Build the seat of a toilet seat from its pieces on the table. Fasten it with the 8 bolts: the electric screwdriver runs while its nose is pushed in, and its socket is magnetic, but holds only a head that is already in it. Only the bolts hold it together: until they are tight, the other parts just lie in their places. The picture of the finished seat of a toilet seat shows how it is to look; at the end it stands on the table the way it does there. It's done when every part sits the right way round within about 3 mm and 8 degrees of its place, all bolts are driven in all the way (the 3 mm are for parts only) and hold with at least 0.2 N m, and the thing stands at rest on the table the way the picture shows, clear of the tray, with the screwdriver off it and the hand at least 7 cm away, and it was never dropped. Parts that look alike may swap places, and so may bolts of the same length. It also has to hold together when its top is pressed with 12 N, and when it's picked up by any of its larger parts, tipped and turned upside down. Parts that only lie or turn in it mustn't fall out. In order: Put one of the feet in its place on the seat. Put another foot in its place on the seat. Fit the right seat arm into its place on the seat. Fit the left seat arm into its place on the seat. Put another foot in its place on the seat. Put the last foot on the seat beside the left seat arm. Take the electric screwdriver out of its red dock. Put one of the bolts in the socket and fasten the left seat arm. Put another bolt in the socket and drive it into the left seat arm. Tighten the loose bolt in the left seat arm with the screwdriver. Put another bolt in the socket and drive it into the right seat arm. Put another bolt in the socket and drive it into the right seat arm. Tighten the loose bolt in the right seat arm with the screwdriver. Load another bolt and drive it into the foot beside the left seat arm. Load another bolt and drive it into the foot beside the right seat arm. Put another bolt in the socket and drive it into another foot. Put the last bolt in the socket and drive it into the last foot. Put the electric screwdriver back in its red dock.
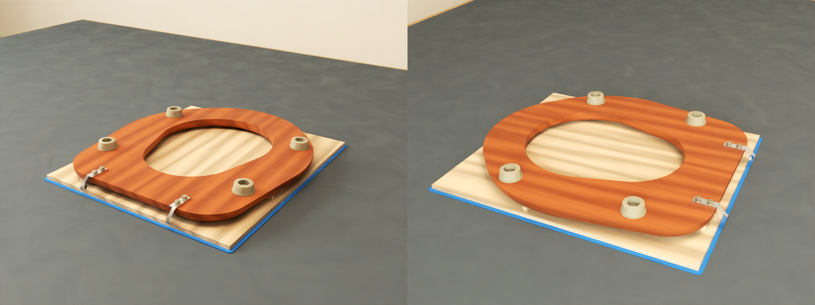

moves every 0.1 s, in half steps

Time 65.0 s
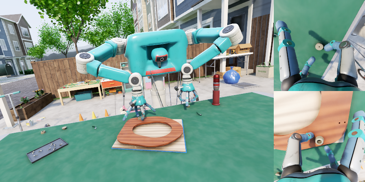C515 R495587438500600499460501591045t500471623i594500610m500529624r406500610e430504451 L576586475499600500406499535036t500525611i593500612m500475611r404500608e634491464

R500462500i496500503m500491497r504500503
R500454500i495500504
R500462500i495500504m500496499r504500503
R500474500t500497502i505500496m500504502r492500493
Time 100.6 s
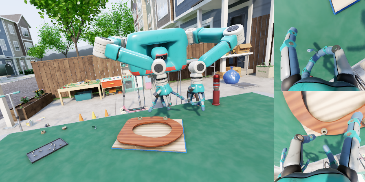C515 R532571427512599508476495597032t500477623i592500612m500523623r404500609e460488438 L577581443493599491401492493000t500505610i575500622m500495610r425500622e641491467

R527420454541562468500t500506498i496500503m500492497r505500504 L462434464470474524500
R531416452547562470500t500504499i496500503m500494498r505500504 L462432462468474528500
R534418455553560473500i496500503m500499500r505500504 L462434462468474531500
R540428463553554476500t500503499i496500503m500497499r506500504 L462438459470476532500
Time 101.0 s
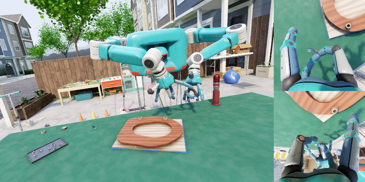C515 R540552415546584529521458588014t500485620i588500616m500512619r410500613e456490439 L567566433476590463409466477000t500505610i575500622m500495610r425500622e645491469

R543442472550546479500t500501501m500499501r506500504 L460442455473476532500
R545460482542536485500t500502500i498500501m500497500r506500504 L462450453475480529500e497524503
R545482493529524492500t500503499m500496499r506500503 L466462457480484525500
R537498502515512495500t500495503i509500493m500507504r490500492 L472476468485488519500
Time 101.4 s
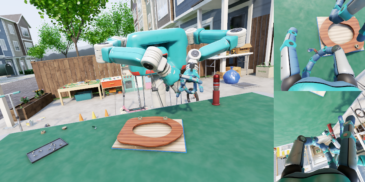C515 R550543411564567537536431563009t500487620i583500619m500510619r417500618e462495439 L559555423465575443423443472000t500505610i575500622m500495610r425500622e644496470

R523506508i512500491r487500491 L481488479492494512500
R510506507i511500492r487500491 L488494489495498506500
R503502503500500500500
Ri503500497
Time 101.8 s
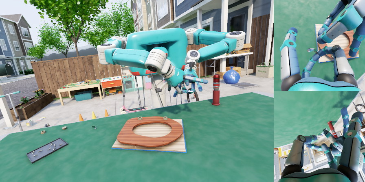C515 R554544412566565538536429560022t500482623i593500612m500518623r404500609e464496439 L556554419463570439427437472000t500505610i575500622m500495610r425500622e643499470

Ri503500497
Ri503500497m500501500
Ri503500497r498500498
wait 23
R500498503
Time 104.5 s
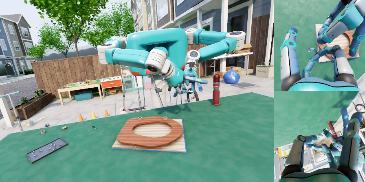C515 R554544412566565538536429560024t500482623i592500612m500519623r405500610e465496439 L556554419463570439427437472000t500505610i575500622m500495610r425500622e643499470

R506502505501502501500
R514508508502504504500
R523514513502504507500
R529518516503506508500
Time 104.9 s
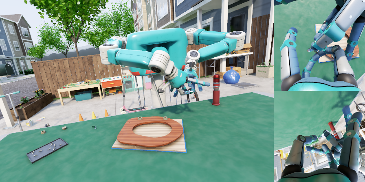C515 R557547413564567537540429558024t500482623i592500612m500519623r405500610e467497439 L556554419463570439427437472000t500505610i575500622m500495610r425500622e643499470

R526520516503504506500
R520518514502502504500
R513512509
R507504507
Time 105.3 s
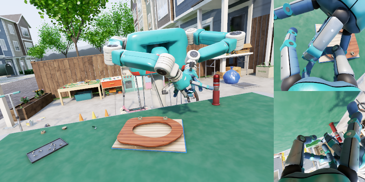C515 R561551416563568537543430556024t500482623i592500612m500519623r405500610e471498439 L556554419463570439427437472000t500505610i575500622m500495610r425500622e643499470

R502500504
R500498503
Rt500506500i504500496m500495500
hold
Rt500506500
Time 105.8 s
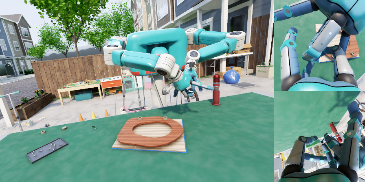C515 R562551416563568537543430556017t500485624i592500612m500516623r405500610e471498439 L556554419463570439427437472000t500505610i575500622m500495610r425500622e643499470

Rt500506500m500495500
Rt500506500m500495500
Rt500506500m500495500
Rt500506500m500495500
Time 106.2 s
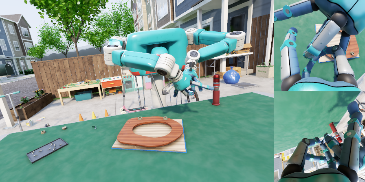C515 R562551416563568537543430556006t500492624i592500612m500511623r405500610e471498439 L556554419463570439427437472000t500505610i575500622m500495610r425500622e643499470

Rt500505500m500495500
Rt500500499m500494500
Rt500504497i504500497m500495497r499500499
Rt500506496i501500499m500493495r501500501 Lm500508494
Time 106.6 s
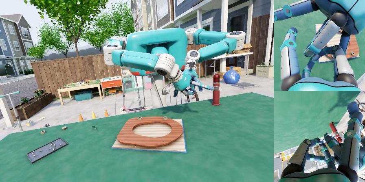C515 R562551416563568537543430556001t500493624i593500612m500508624r405500610e471498439 L556554420463570439427437472000t500505610i575500622m500495610r425500622e643499470

Rt500509497i499500500m500494496r503500502
Rt500508497i497500502r503500503
Rt500507497i495500504m500493497r503500502
Rt500506497i495500503r504500503 Lt500496497m500507495
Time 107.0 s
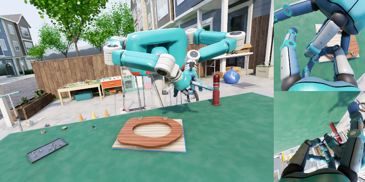C515 R562551416563568537543430557000t500495624i591500612m500509624r408500612e471498439 L556554420463570439427437472000t500505611i575500622m500495610r425500622e643499470

Ri495500504m500492496 Lt500498499m500504498
Ri496500503r504500503 Lt500501500m500499500
Lt500502500m500498500
Lt500502500m500498500
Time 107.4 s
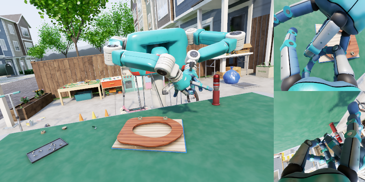C515 R562551416563568537543430557000t500495624i586500616m500509624r412500615e471498439 L556554420463570439427437472000t500506611i575500622m500494611r425500622e643499470

hold
hold
Ri500500499 Lt500505500i507500497m500495500r493500497
Li512500494r489500494
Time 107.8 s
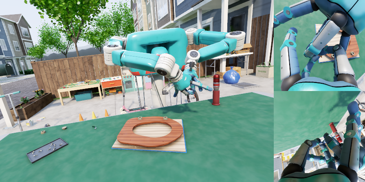C515 R562551416563568537543430556000t500495624i585500617m500509624r414500616e471498439 L556554419463570439427437472003t500508611i576500622m500492611r423500621e643499470

Rt500505497i499500500 Li514500491r488500493
Lt500501500i513500491r489500493
L500494503t500504500i510500492m500496500r490500493
R499496501 L503490506i504500497r492500494
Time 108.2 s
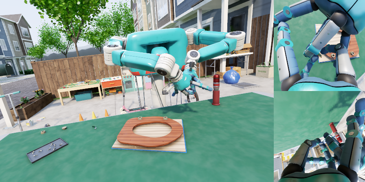C515 R562551416563568537543430556000t500495624i584500617m500509624r413500616e471498439 L556554420463570439427437472011t500513611i591500613m500488611r410500613e643499470

R494492500 L509480514i505500496r494500495
R490488496499500499500 L512470525i504500497
R481484494491494497500 L517464532
R470482494483484495500 L518460533i501500499e524470509
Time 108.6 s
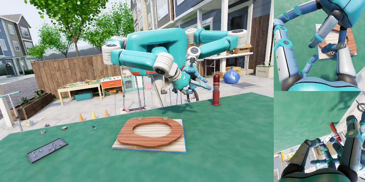C515 R559550415563569536542431559000t500495624i584500617m500509624r414500616e469497439 L559548424463570439427437472017t500516611i596500609m500485611r404500609e647496472

R456482497471470492500 L515464528
R442488500457458490500 L512476519
R432498508449448487500 L506486511i501500499
R425506515444442486500 L503492506
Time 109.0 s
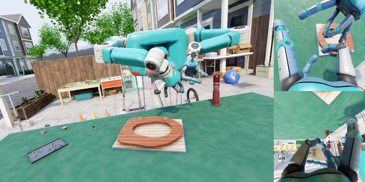C515 R547548415558575533515451586000t500495624i584500617m500509624r414500616e458494439 L561543428463570439427437472017t500516611i595500610m500485611r404500609e651492473

R421512519444436486500 L500496503
R421514519444434489500
R426516518446432490500
R428520521447430492500
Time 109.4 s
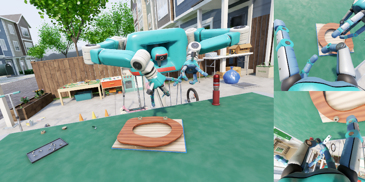C515 R530552418550583526466492594000t500495624i584500617m500509624r414500616e443494443 L561543428463570439427437472017t500516611i595500610m500485611r404500609e651492473

R428522521450428494500
R428522518452428496500m500491495
R430522519455426496500
R431524518456426497500
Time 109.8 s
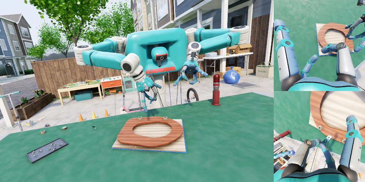C515 R514558422541589518422523558000t500495624i584500617m500509623r414500616e431494448 L561543428463570439427437472017t500516611i595500610m500485611r404500609e651492473

R431526518459424500500
R433528519460422501500
R433530522462422503500m500492496
R431530523465422505500e461488527
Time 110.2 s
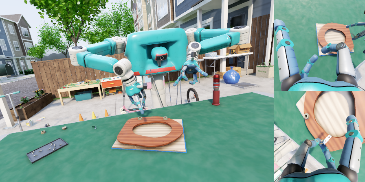C515 R498566426531594511405532496000t500495624i584500617m500508623r414500616e421494454 L561543428463570439427437472017t500516611i595500610m500485611r404500609e651492473

R434532523466420507500
R438538519468420508500
R441544519471420511500
R444546519473420511500
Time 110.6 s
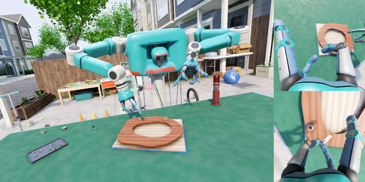C515 R484575430520598503425517436000t500495624i584500617m500508623r414500616e414493460 L561543429463570439427437472017t500516611i595500610m500485611r404500609e651492473

R452546516476428511500
R459550514482438510500
R472544509488456507500
R482534508492474506500
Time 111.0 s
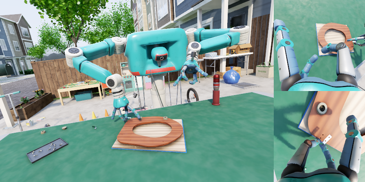C515 R475586432514599497461502408000t500495624i584500617m500508623r414500616e412496463 L561543429463570439427437472017t500516611i595500610m500485611r404500609e651492473

R489520506494486503500
R494508503
Rm500494497
R500498500t500505498
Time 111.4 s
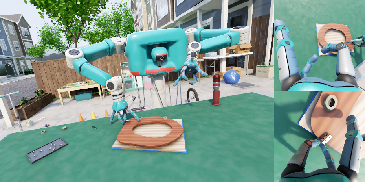C515 R473589433512599495467500406000t500496623i584500617m500507623r414500616e412497463 L561543428463570439427437472017t500516611i595500610m500485611r404500609e651492473

hold
hold
hold
hold
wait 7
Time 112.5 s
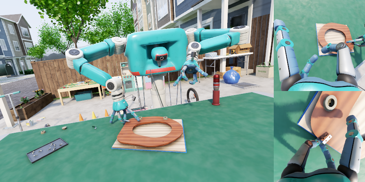C515 R473589433512599495467500406000t500497623i584500617m500507623r414500616e412497463 L561543429463570439427437472017t500516611i595500610m500485611r404500609e651492473

R499498501501498499500
R499502501503494497500
R497506503503490497500
R499508504503490497500
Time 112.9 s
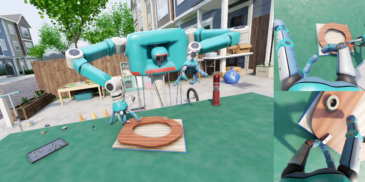C515 R473590433514599497471502404000t500497623i584500617m500507623r414500616e412497463 L561543429463570439427437472017t500516611i595500610m500485611r404500609e651492473

R500508503501492499500
R499504501
R499502501
hold
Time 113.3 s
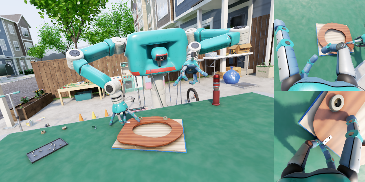C515 R473592433515599498474502403000t500497623i584500617m500507623r414500616e412498463 L561543429463570439427437472017t500516611i595500610m500485611r404500609e651492473

R499500501500500500500m500494497
hold
hold
hold
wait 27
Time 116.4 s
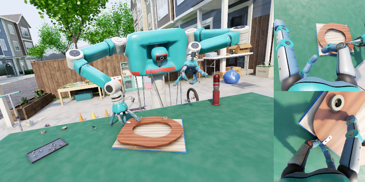C515 R473592433515599498474502403000t500497623i584500617m500507623r414500616e412498463 L561543429463570439427437472017t500516611i595500610m500485611r404500609e651492473

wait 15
Rt500503498m500496498
Rt500501499m500499499
Rt500499500m500501500
Rt500498500m500503500
Rt500497500
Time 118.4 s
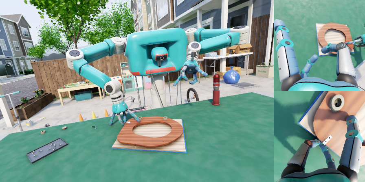C515 R473592433515599498474502403000t500496623i584500617m500508623r414500616e412498463 L561543429463570439427437472017t500516611i595500610m500485611r404500609e651492473

hold
Rt500492501i502500499m500506501r499500499
Rt500490501i507500496m500507501r496500497
Rt500490501i508500495m500508501r492500493
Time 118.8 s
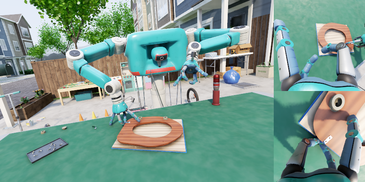C515 R473592433515599498474502403006t500491622i587500616m500511622r413500616e412498463 L561543429463570439427437472017t500516611i595500610m500485611r404500609e651492473

Rt500492501i508500494r492500494
Rt500491501i505500495m500502501r494500495
R500494503t500492501i504500496m500499500
R500490503r499500499e500490497
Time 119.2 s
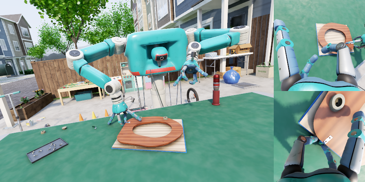C515 R473592433515599499474503403020t500483623i594500610m500516624r406500610e412498463 L561543429463570439427437472017t500516611i595500610m500485611r404500609e651492473

R500478500t500499501r497500497
R501466499t500504500r497500497
R500458500t500505500r497500497
R500456500i501500500r498500498
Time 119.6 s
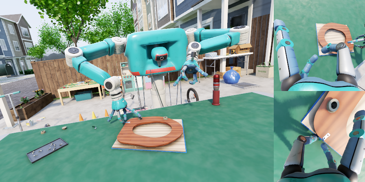C515 R473586433515599498474502403018t500483623i596500609m500515623r406500611e411494463 L561543429463570439427437472017t500516611i595500610m500485611r404500609e651492473

R500462503r498500498
R497474503
R500486503
Rr498500498
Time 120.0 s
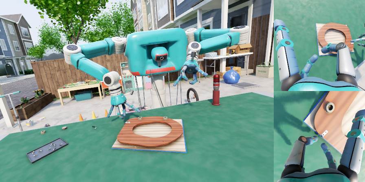C515 R473581433515599498474502403017t500485623i597500608m500515623r407500611e410491464 L561543429463570439427437472017t500516611i595500610m500485611r404500609e651492473

hold
Rr498500498
Rr498500498
Rr496500496 Lt500504504m500495504
Lt500519512m500480513
Lt500538514m500459515
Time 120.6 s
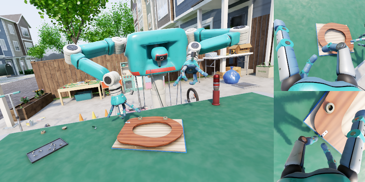C515 R473581433515599499474502403017t500485623i596500608m500515623r408500612e410491464 L561543429463570439427437472028t500521616i595500610m500480615r404500609e651492473

Lt500547509m500450509
Lt500538501m500462501
Lt500523497m500477496
hold
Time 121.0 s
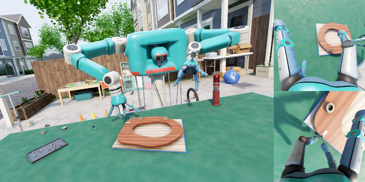C515 R473581433515599499474502403017t500485623i596500608m500515623r408500612e410491464 L561543429463570439427437472119t500567625i595500610m500434625r404500609e651492473

hold
hold
Lm500499500
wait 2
Rt500493502m500507502
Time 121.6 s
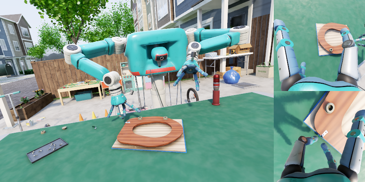C515 R473581433515599499474502403017t500485623i596500608m500515623r408500612e410491464 L561543429463570439427437472126t500573623i595500610m500427623r404500609e651492473

Rt500475506m500525506
Rt500459504m500544504
Rt500452498m500550498
Rt500464494m500537494
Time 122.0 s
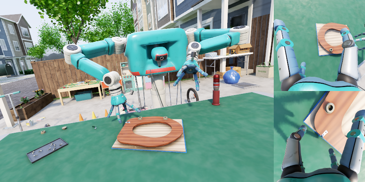C515 R473581433515599499474502403091t500447629i596500608m500552629r408500612e410491464 L561543429463570439427437472126t500573623i595500610m500427623r404500609e651492473

Rm500521494
hold
hold
hold
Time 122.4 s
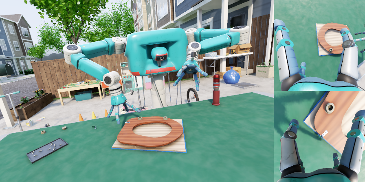C515 R473581433515599499474502403126t500427623i596500608m500572623r408500612e410491464 L561543429463570439427437472126t500573623i595500610m500427623r404500609e651492473

hold
R499496501t500503501m500498501 Lt500498501m500501501
R494494500t500507502i499500501m500492503r497500497 Lt500494502i500500499m500508503r501500501
R489494500t500513503i497500503m500483504r499500499 Lt500488504i499500501m500517505r505500504
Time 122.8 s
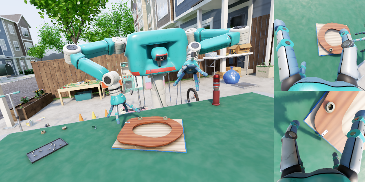C515 R472581433515599499474502403124t500431624i596500609m500568625r408500612e410490464 L561543429463570439427437472125t500569624i594500610m500431625r404500609e651492473

R480492503500502503500t500523504i495500504m500465504r501500500 Lt500477504i497500502m500535505
R473490505500504503500t500523502i494500505m500465501r503500502 Lt500477503i495500504m500535502r505500504
R465488505500504503500t500529498i494500504m500457493r503500502 Lt500472499i494500504m500543494r505500504
R458488504502504504500t500520496i495500504m500471492r504500503 Lt500481497i495500504m500529493r505500504
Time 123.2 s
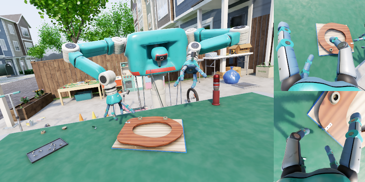C515 R466579434513599498472502404062t500457627i590500613m500532627r414500617e407488467 L561543429463570439427437472064t500544628i590500614m500467628r409500613e651492473

R453486506502504504500t500519492i494500504m500479487 Lt500510496i507500494m500486495r494500495
R452486504500504503500t500513493i494500504m500493492 Lt500508497i508500493m500477499
R452490504500504503500t500493495i507500494m500522498r488500490 Li505500496r493500494
R452494504502506504500t500491498i509500493m500516496 Lt500501498i504500497m500497499
